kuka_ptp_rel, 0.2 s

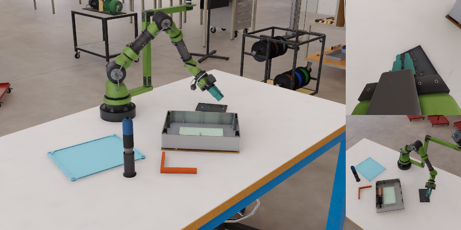R joints -56 40 21 111 -113 61 120, 270 425 53, 74 20 -65, 26 -96 0, 11. Camera 1523 -1155 803, -65 65 -39, 71 71 0

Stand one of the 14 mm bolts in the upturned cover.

PTP_REL {A1 2.02, A2 2.36, A3 2.30, A4 -0.21, A5 -3.27, A6 2.06, A7 0.86}
